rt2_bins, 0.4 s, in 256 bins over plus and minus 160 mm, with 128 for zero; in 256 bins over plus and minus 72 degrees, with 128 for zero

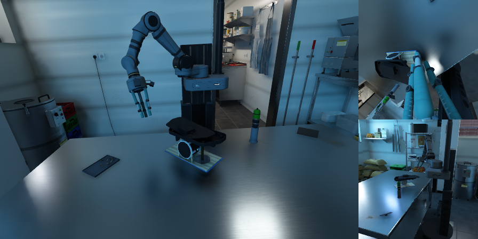R 412 -341 201, 38 23 -90, -20 -92 -32, 32. Base. Camera 1291 -183 512, -93 2 -37, 4 100 -5

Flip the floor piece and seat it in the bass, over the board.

0 92 164 114 173 106 100 191 128 128 128
